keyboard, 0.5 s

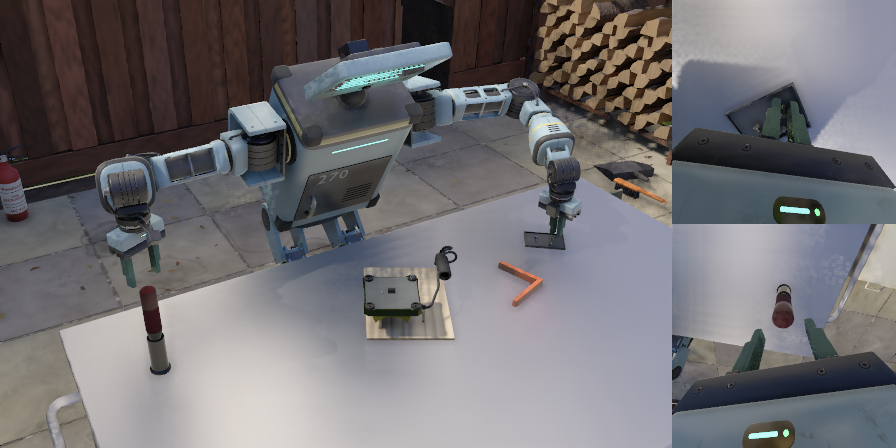R -414 905 1295, 1 100 0, -60 1 -80, 56. L 639 1140 1843, 7 99 10, 69 2 -73, 11. Base. Camera 1170, 0 52 86, 100 0 0

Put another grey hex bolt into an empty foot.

L> d2 r4 w1 i2 e33 j3
